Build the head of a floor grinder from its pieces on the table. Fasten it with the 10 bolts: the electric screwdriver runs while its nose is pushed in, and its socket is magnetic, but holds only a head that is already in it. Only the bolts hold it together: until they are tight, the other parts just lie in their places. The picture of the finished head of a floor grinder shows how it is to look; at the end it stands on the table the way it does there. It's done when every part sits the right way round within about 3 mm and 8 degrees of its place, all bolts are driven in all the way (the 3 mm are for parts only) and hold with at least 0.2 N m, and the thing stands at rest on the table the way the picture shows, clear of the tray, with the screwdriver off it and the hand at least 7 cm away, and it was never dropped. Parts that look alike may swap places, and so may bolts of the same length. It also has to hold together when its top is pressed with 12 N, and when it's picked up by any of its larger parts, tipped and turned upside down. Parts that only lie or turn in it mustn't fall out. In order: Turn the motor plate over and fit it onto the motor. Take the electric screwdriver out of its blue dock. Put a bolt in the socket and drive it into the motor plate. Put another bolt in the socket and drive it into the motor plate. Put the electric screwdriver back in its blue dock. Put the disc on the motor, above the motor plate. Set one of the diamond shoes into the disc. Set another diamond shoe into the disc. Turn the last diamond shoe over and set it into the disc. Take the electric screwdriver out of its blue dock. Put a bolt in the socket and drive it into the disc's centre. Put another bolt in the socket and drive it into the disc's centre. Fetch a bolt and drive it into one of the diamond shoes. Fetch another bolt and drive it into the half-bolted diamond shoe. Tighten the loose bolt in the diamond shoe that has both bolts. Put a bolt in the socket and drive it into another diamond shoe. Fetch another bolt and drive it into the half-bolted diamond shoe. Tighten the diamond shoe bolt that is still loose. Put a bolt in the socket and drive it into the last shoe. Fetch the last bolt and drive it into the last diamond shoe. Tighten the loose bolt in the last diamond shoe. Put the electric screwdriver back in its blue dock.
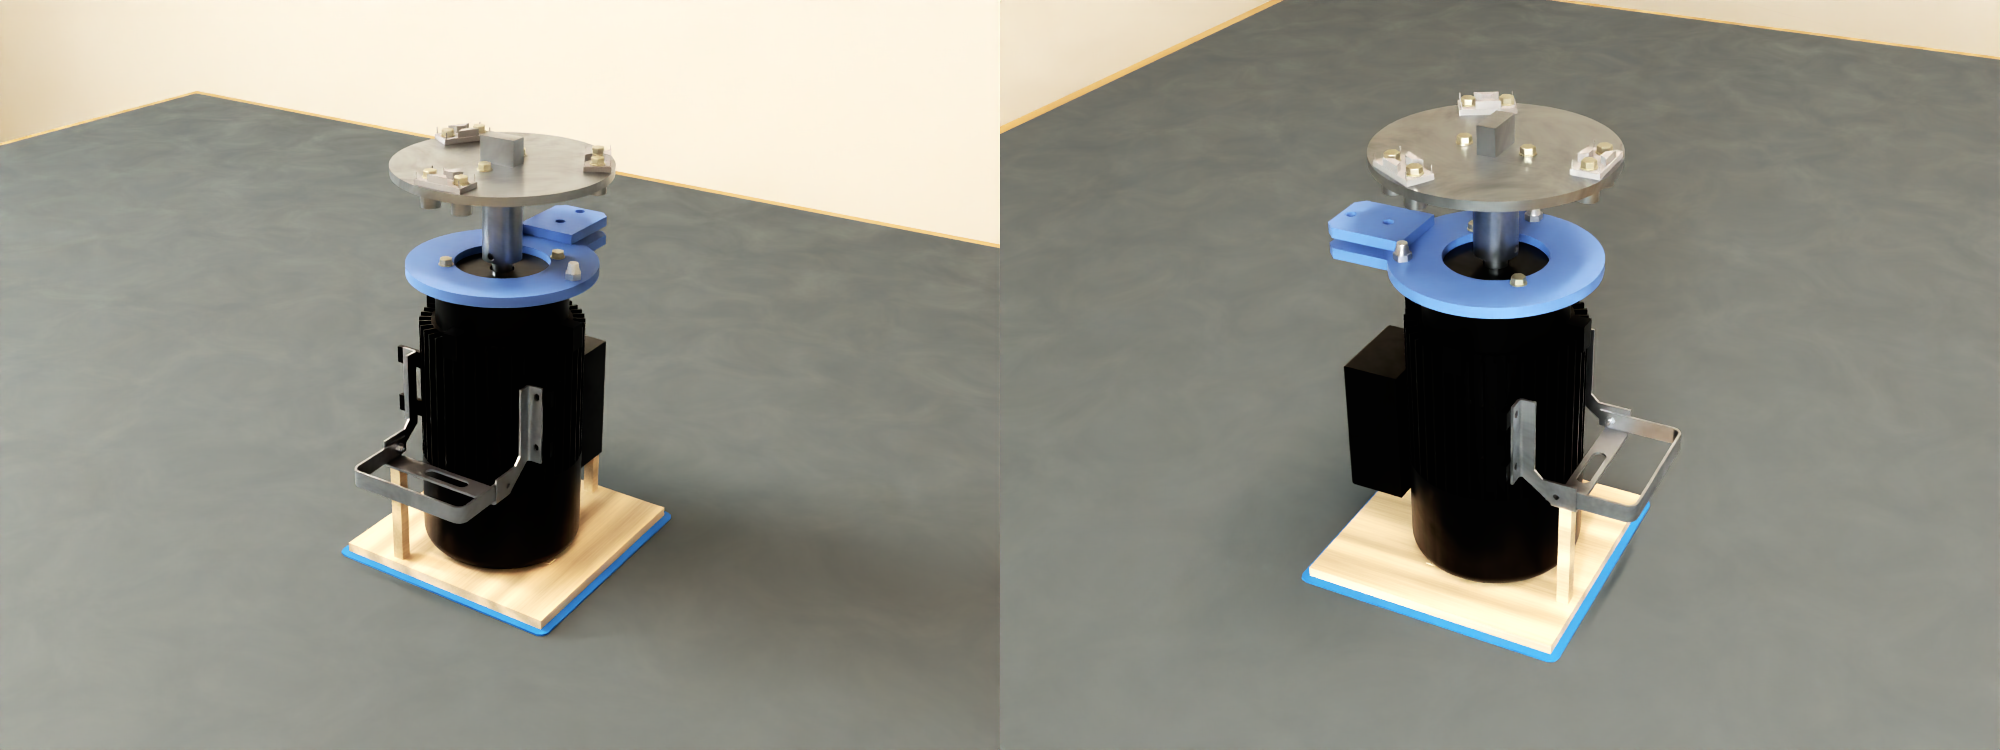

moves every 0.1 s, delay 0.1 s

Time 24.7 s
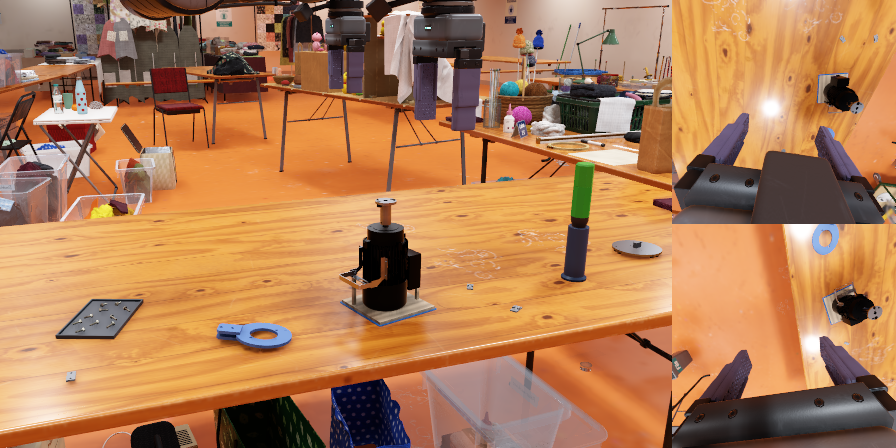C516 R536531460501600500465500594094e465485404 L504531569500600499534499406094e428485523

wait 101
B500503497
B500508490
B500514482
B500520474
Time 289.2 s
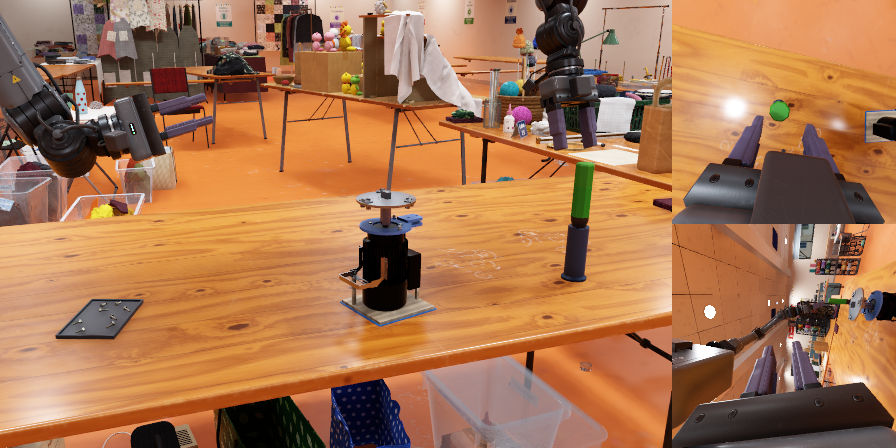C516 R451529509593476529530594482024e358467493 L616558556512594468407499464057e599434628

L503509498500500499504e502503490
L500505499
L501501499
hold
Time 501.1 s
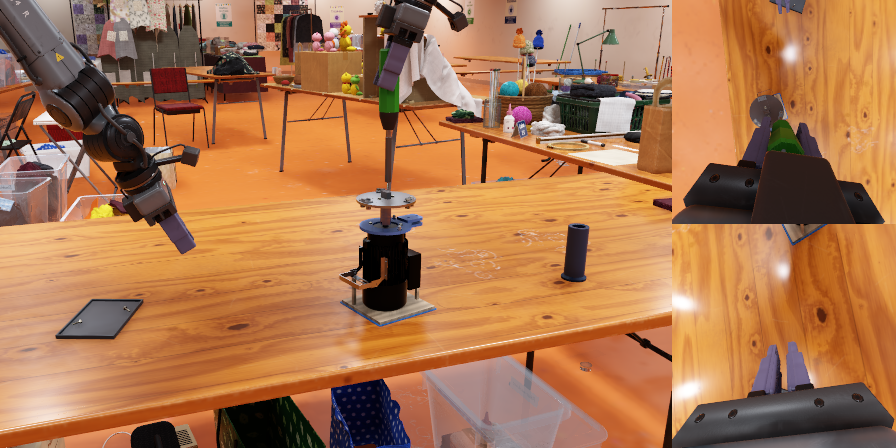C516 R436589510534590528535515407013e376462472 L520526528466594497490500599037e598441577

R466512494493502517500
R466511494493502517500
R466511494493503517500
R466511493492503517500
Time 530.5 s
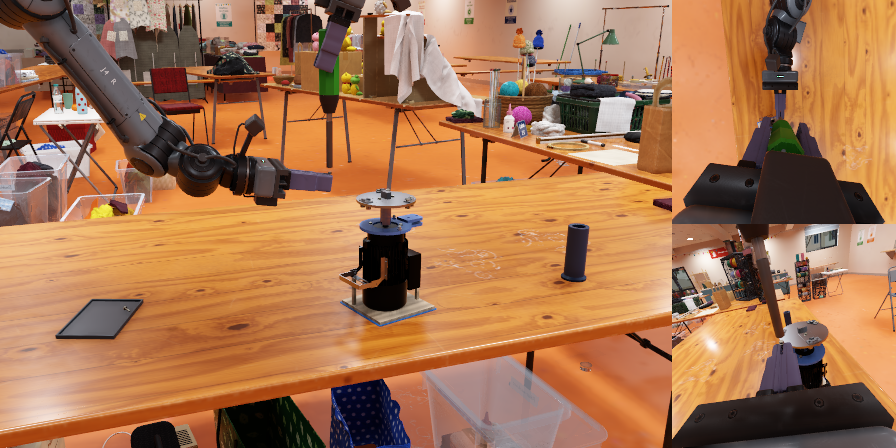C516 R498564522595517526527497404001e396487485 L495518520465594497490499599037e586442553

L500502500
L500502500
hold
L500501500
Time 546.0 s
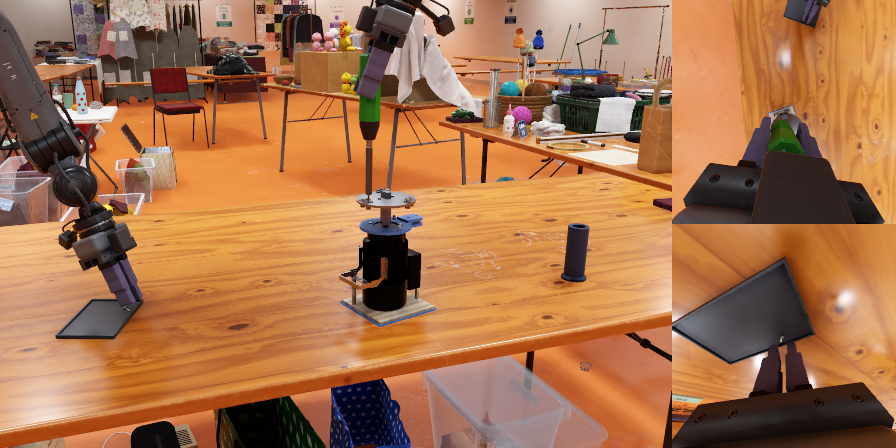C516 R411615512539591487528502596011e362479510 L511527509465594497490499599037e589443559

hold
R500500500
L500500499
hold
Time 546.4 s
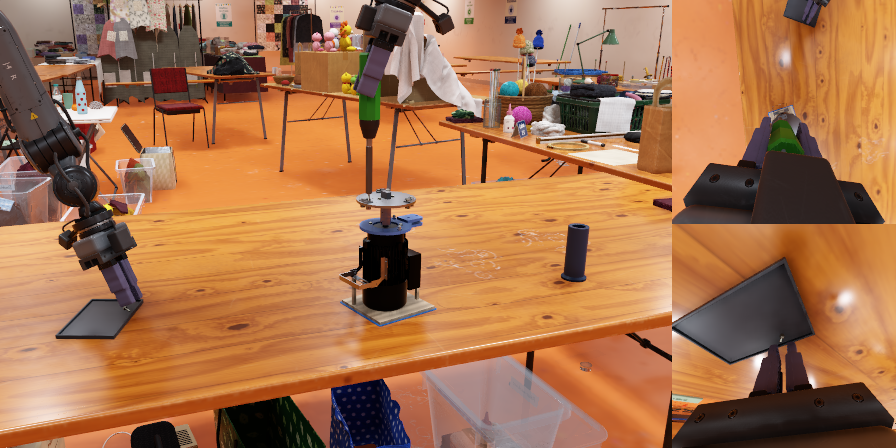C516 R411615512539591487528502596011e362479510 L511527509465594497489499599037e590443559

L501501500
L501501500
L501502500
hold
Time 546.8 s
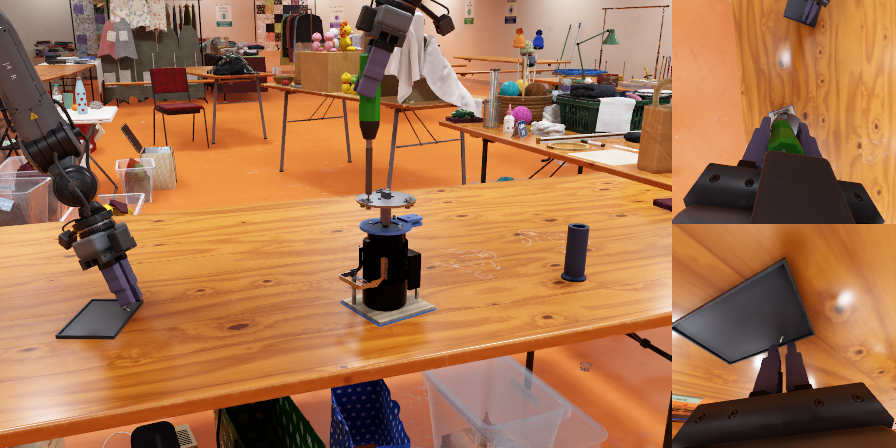C516 R411615512539591487528502596011e362479510 L511527509465594497490499599037e590443559

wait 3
L500500501
L500497501
hold
hold
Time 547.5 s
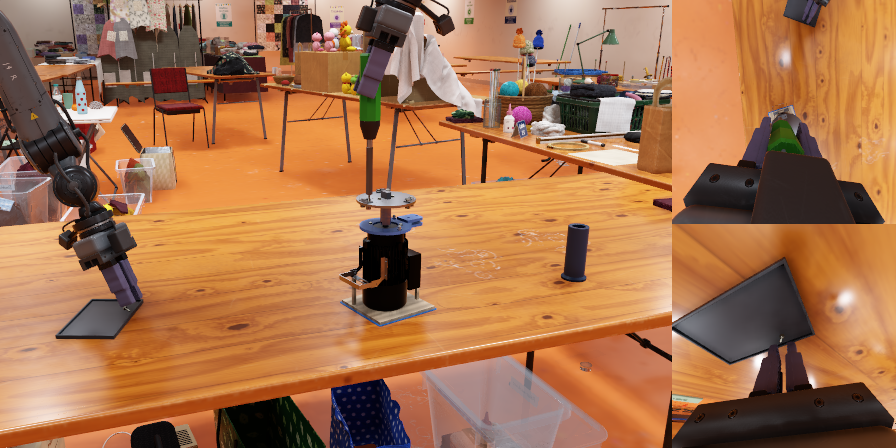C516 R411615512539591487528502596011e362479510 L511527510465594497489499599037e590443559

hold
L500500500
L500501500
L501502500
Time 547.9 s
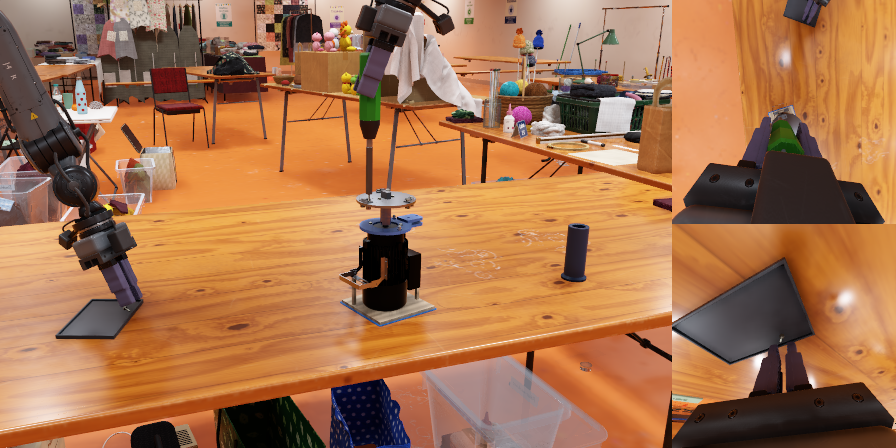C516 R411615512539591487528502596011e362479510 L511527509465594497490499599037e590443559

hold
hold
L500499500
hold
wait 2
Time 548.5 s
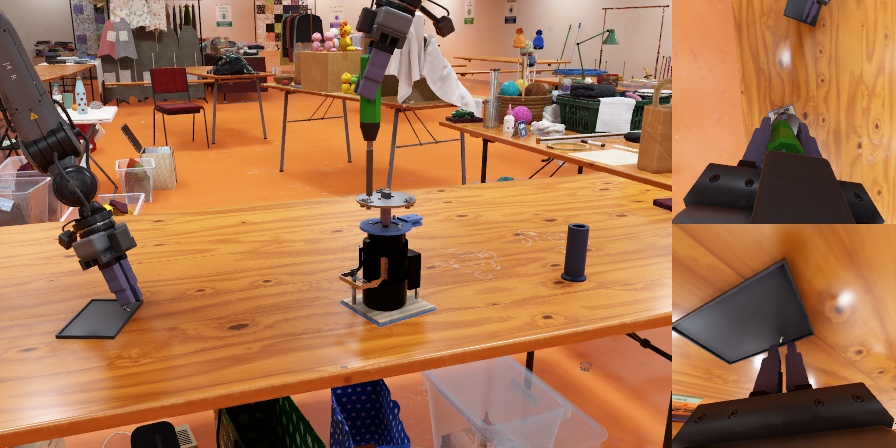C516 R411615512539591487528502596011e362479510 L511528509465594497490499599037e590443559

L499500499
L499501499
hold
L500501500
L500501500
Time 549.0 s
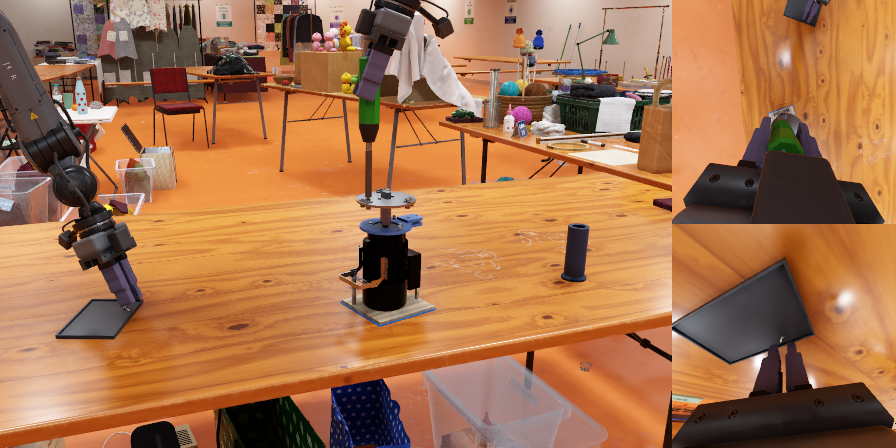C516 R411615512539591487528502596011e362479510 L511528509465594497490499599037e589444559

L500501500
hold
hold
hold
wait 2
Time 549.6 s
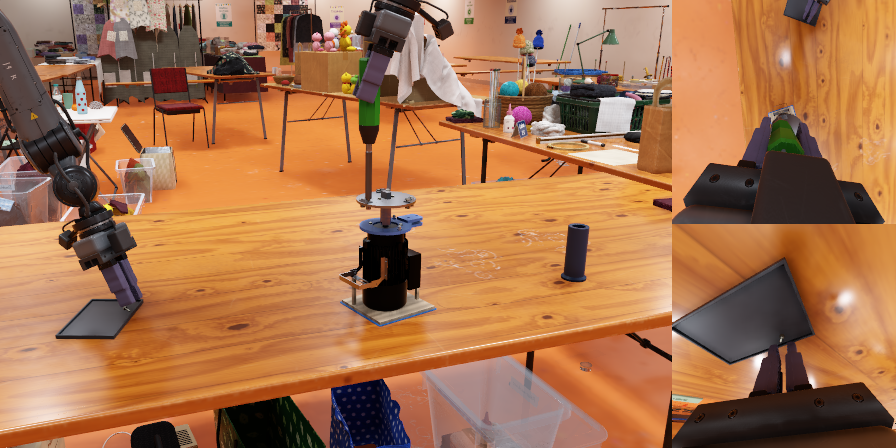C516 R411615512539591487528502596011e362479510 L511529509465594497490499599037e589444559

hold
hold
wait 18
R500501500 L500500500
R500502500 L500501500
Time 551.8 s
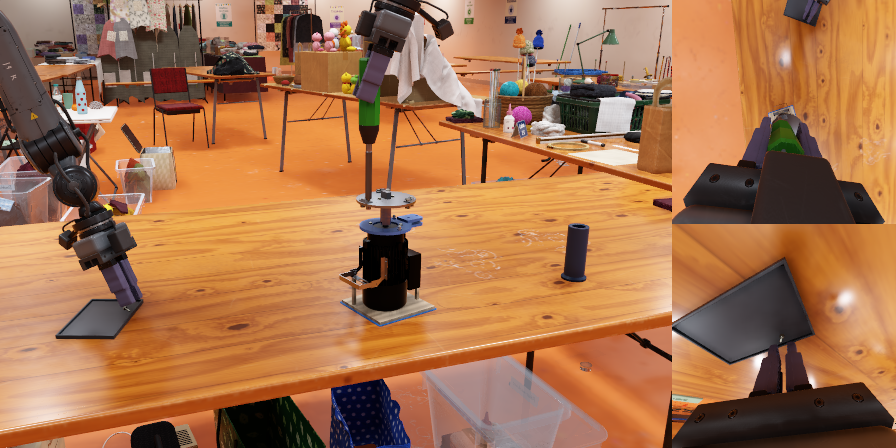C516 R411615512539591487528502596011e362479510 L511529509465594497490499599037e589444559

R501503500 L500503500
R501503499 L500504500
R500503500 L500504500
R499503500
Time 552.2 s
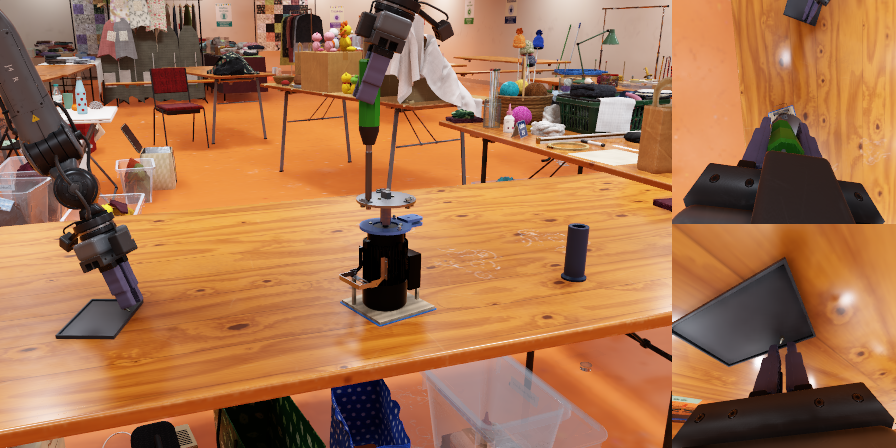C516 R412616512539591487528502596011e363480510 L511529509465594497490499599037e589444559

R499502500
R500502500 L500503501
R500502500
L500503500
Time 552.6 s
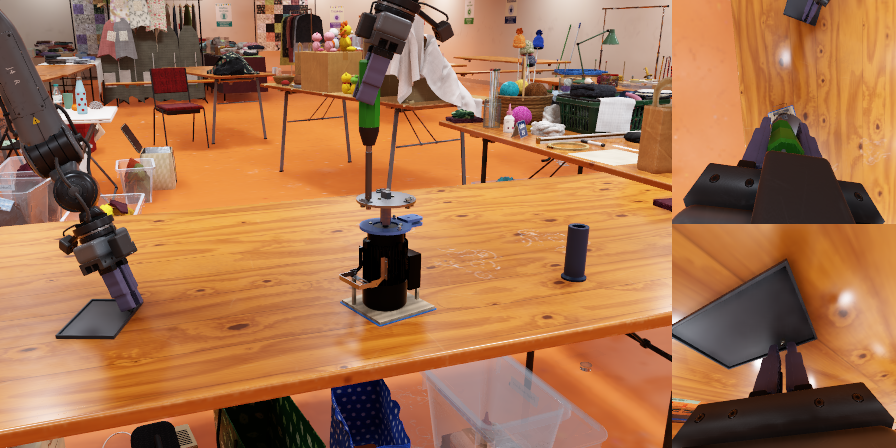C516 R411617511539591487528502596011e363481511 L511529509465594497490499599037e589444559

L500503500
R500500500500500500496
hold
R500501500
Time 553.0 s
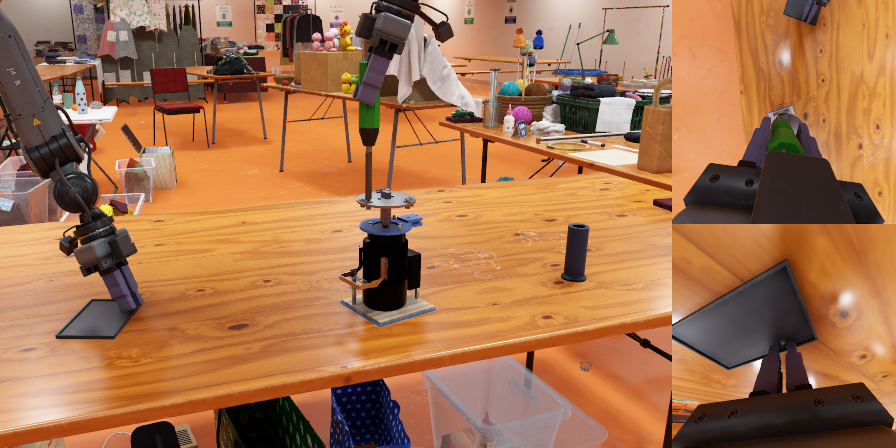C516 R412617511539591487528502596011e364481511 L511530509465594497490499599037e589444559

hold
R499500500500500500504
hold
hold
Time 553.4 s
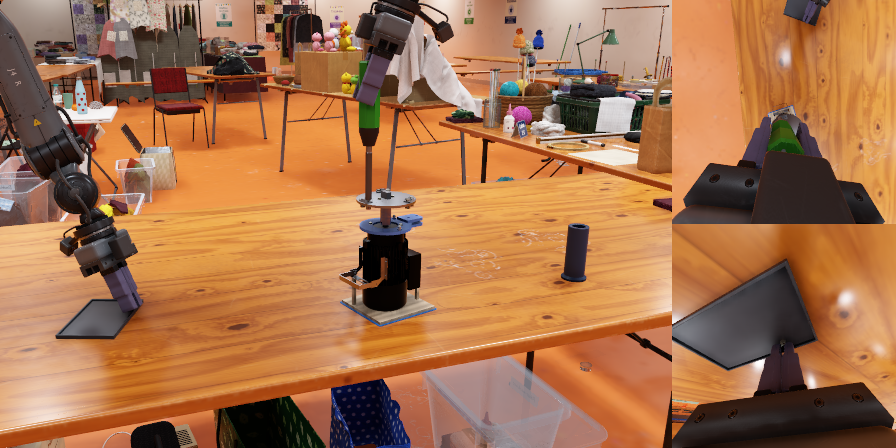C516 R412618511539591487528502596005e364482511 L511530509465594497490499599037e589445559

L500503500
R500500500
L500500500
R500500500501500501500 L500498500
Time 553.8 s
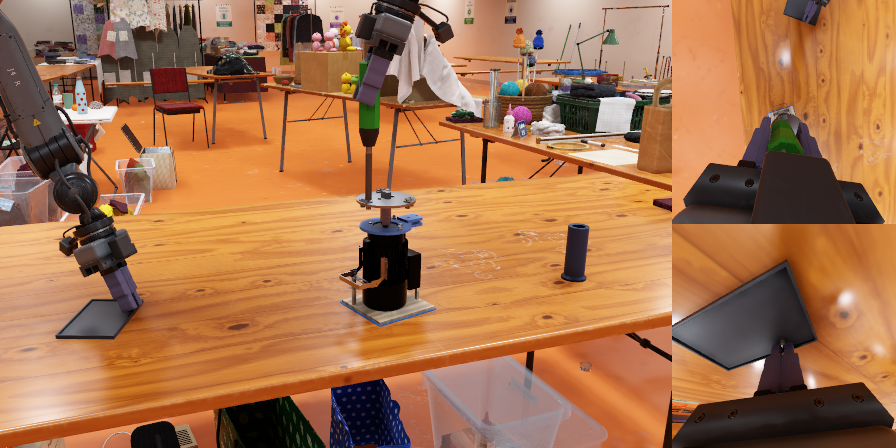C516 R411618511539591487528502596005e364481511 L511530509465594497490499599037e589445559

R498500501501500503500 L500499500
R496500501501500505500
R496500501502500505500e501498492 L500499500
R496500500502500505500
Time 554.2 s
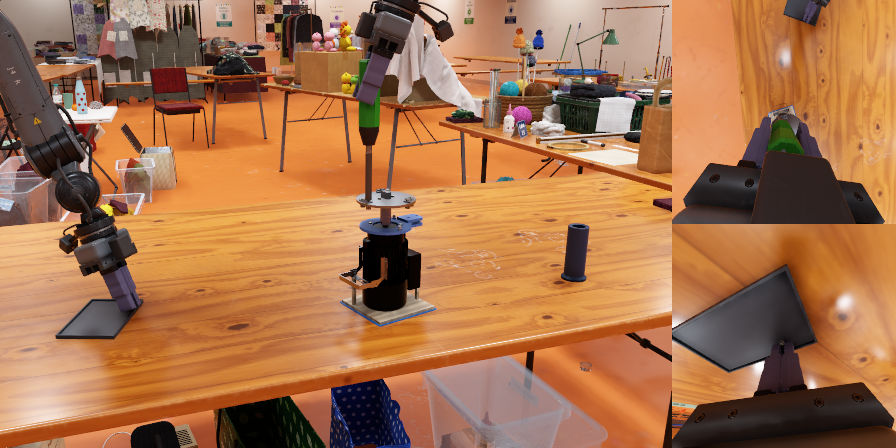C516 R410618512535593488528502596005e363481510 L511529509465594497490499599037e589444559

R496500500502500506500
R496501502502500506500
R496501501501500506500
R496501501502500506500
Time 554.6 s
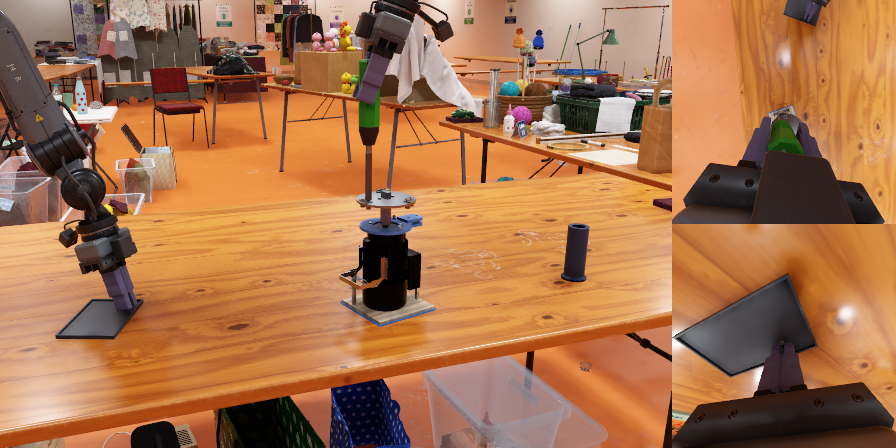C516 R409618512527596491528501596005e364480508 L511529509465594497490499599037e589444559

R496501501502500505500
R496501501502500506500
R497502502504500511500
R499502500504500514500
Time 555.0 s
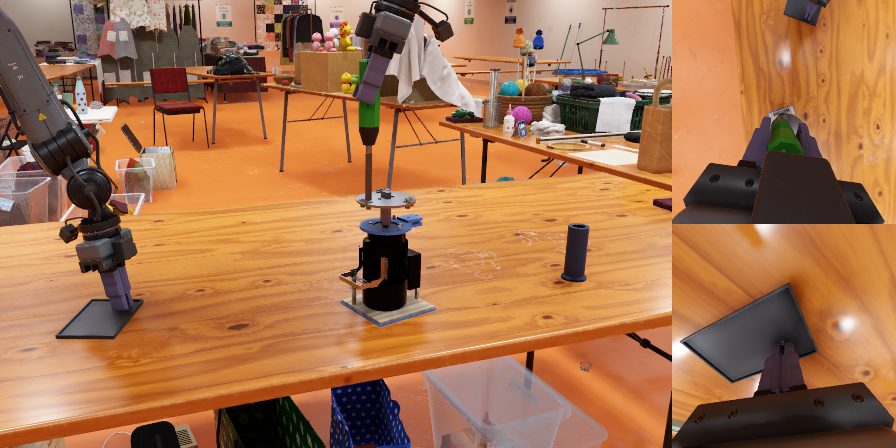C516 R407618513518598494528501596005e364480506 L511529509465594497489499599037e589444559

R501502499503500509500
hold
R498501500
hold
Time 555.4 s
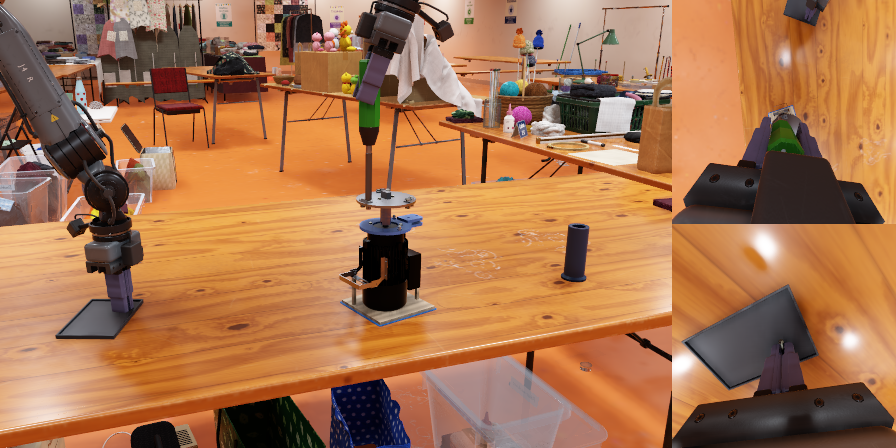C516 R406619513505600499527500596005e367482505 L511529509465594497489499599037e589444559

R499501500500500500495
hold
hold
hold
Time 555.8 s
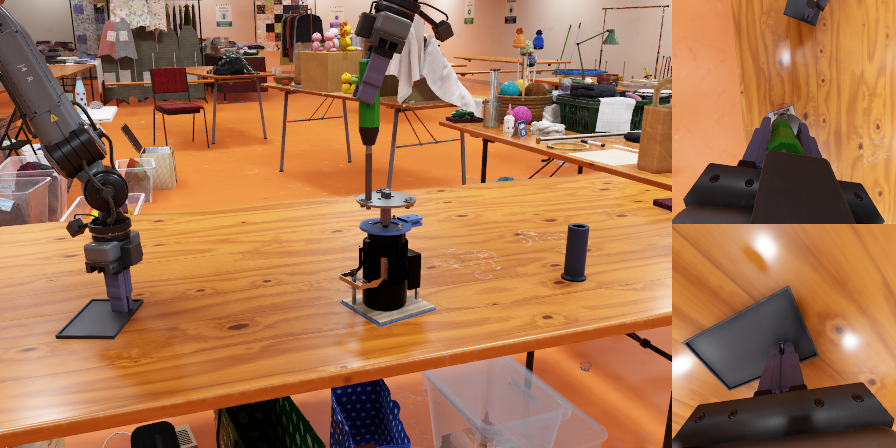C516 R406619513505600499527500596004e367482505 L511529509465594497490499599037e589444559

hold
hold
hold
hold
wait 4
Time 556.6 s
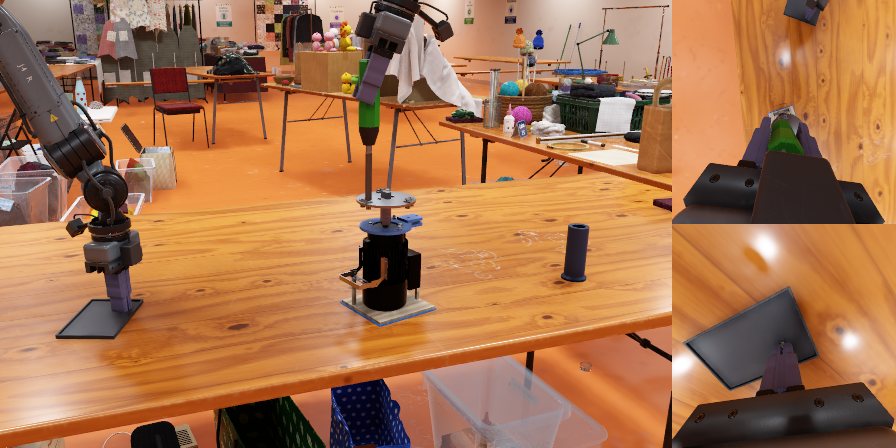C516 R406619513505600499527500596001e367482505 L511529509465594497490499599037e589444559

hold
hold
hold
hold
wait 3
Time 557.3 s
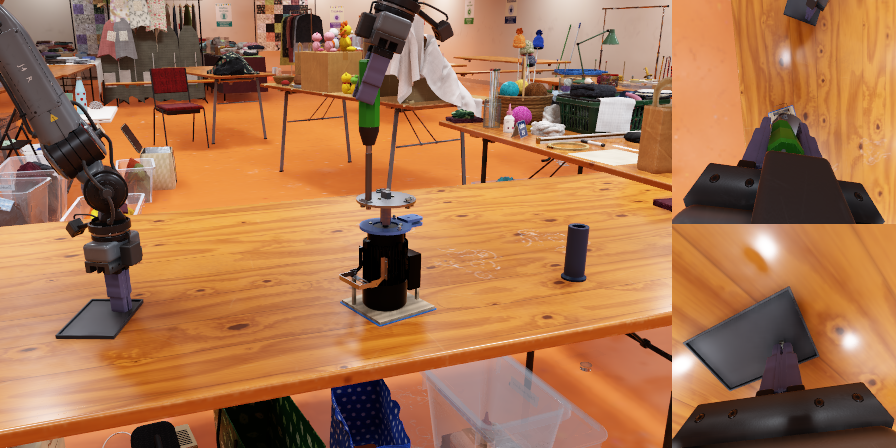C516 R406619513505600499527500596001e367482505 L511529509465594497490499599037e589444559

hold
hold
hold
hold
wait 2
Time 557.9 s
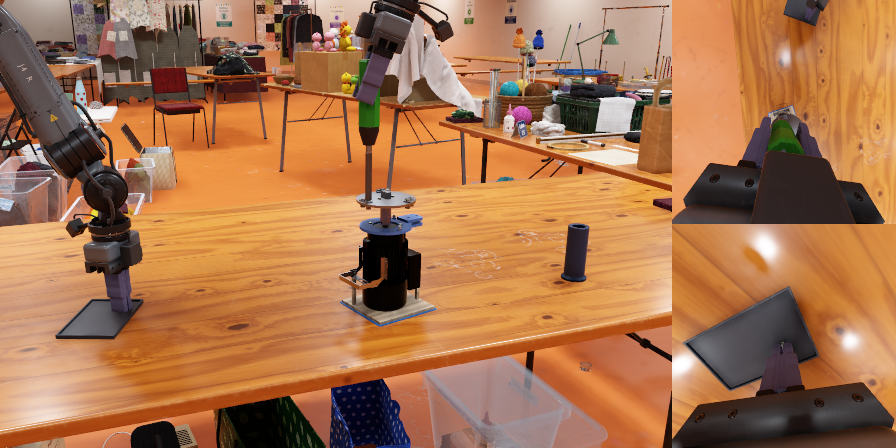C516 R406619513505600499527500596001e367482505 L511529509465594497490499599037e589444559

hold
hold
hold
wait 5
R500500500
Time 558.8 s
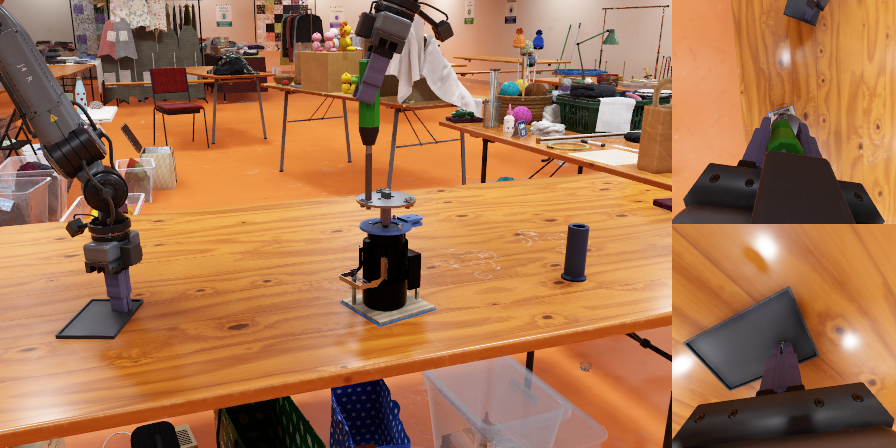C516 R406619513505600499527500596001e367482505 L511529509465594497490499599037e589444559

R500496500 L500496500
R503491500 L500492500
R511486499501503499500 L501488500
R520483500503506497500 L500486500
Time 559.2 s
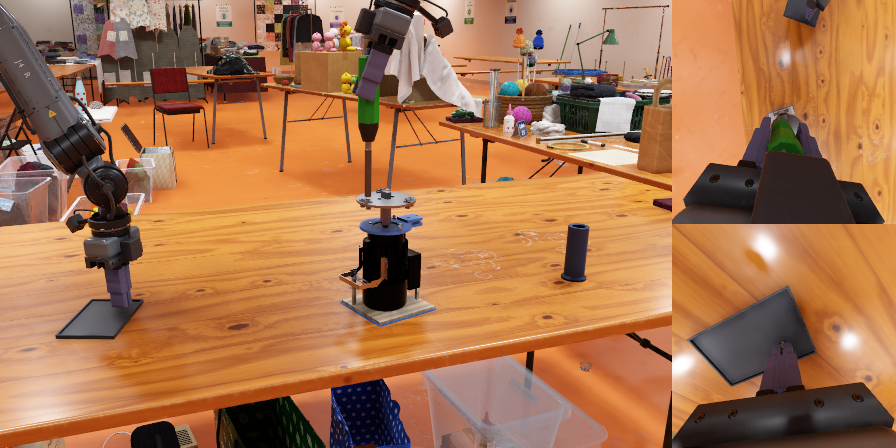C516 R407616513505600499528500596001e366480504 L511527509465594497490499599037e589444559

R523485501505510495500 L496482502e501488496
R522488501506513494500 L490480506
R521490501507514493500 L482483513
R520491501508515493500 L474487518
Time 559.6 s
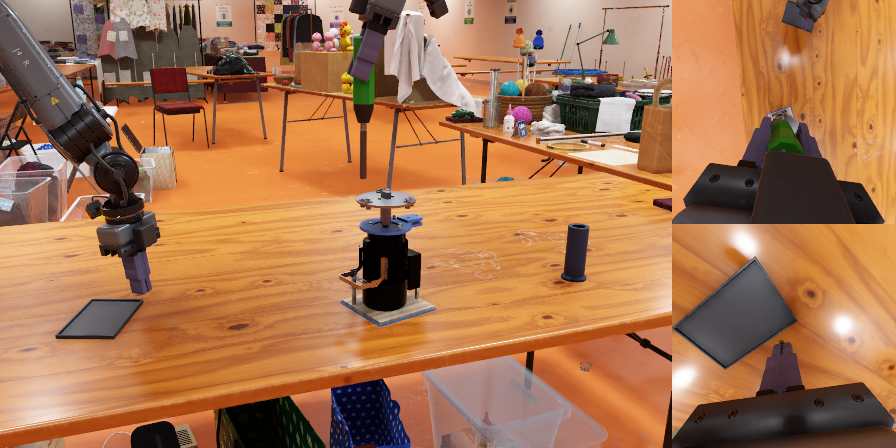C516 R417610513513599505543490590001e364478503 L508520511465594497489499599037e590440558

R519490501509515494500 L472490518
R520490501510514494500 L477491515
R520490501510514495500 L485493511
R520490502510514495500 L491496506
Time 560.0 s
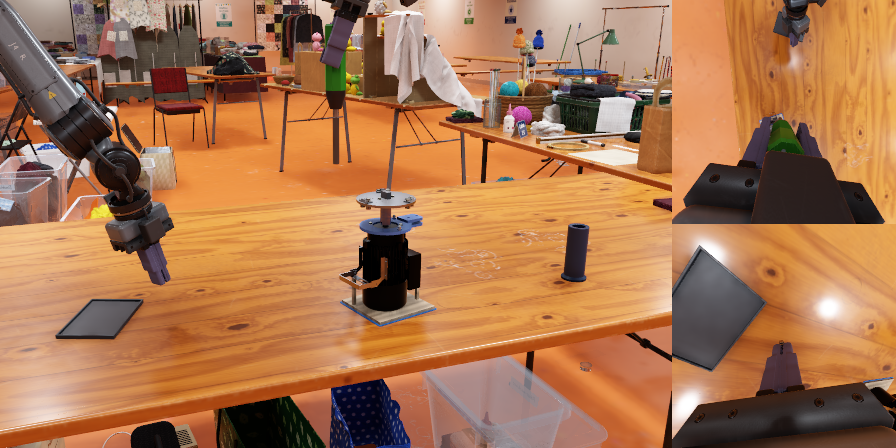C516 R425606514524596514561473575001e363477503 L497516519465594497490499599037e587440554

R520490502510514495500 L496498503
R520490501511514496500
R520490501511513496500
R520490501511513496500e504502497
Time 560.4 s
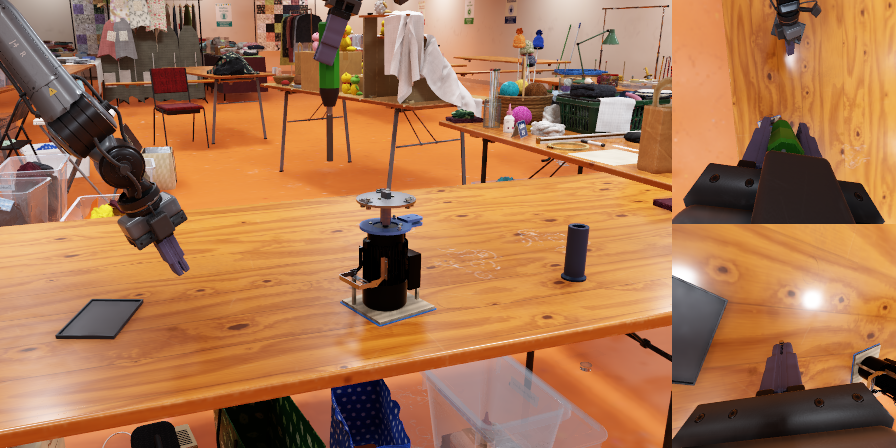C516 R434601515535591523573458555001e364478503 L495515520465594497490499599037e586441553

R520490501512513497500
R521490501513513497500
R520489501513512497500
R519489501513512497500
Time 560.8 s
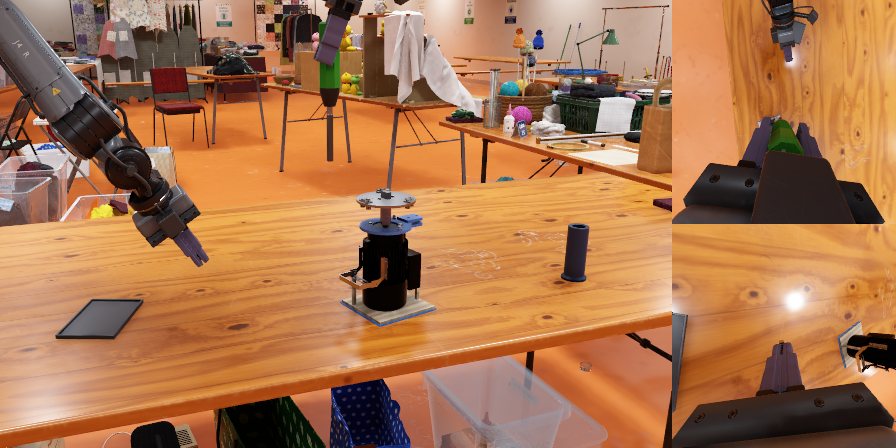C516 R443597516544584532579447530001e366479502 L495515520465594497490499599037e586440553

R519489500513512498500
R519489501514511498500
R520489500514511499500
R520489500514511499500
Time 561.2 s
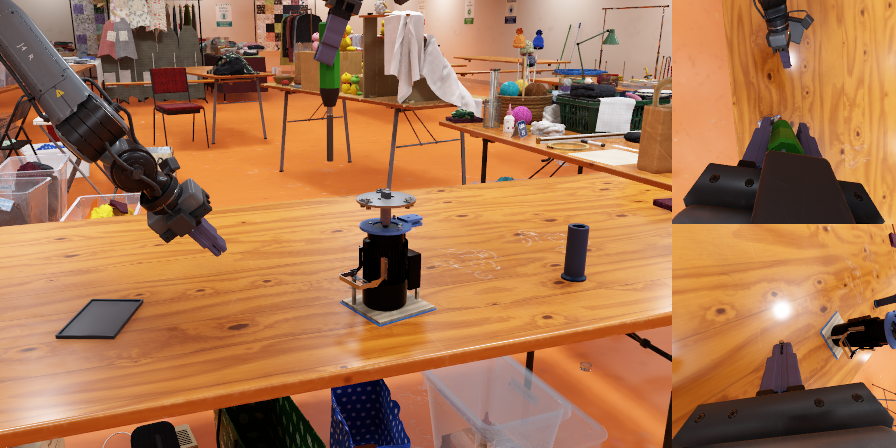C516 R451592516553575540580441503001e368481503 L495515520465594497490499599037e586440553

R520489501515510499500
R519488501515509499500
R520488501515509500500
R519489501516509500500
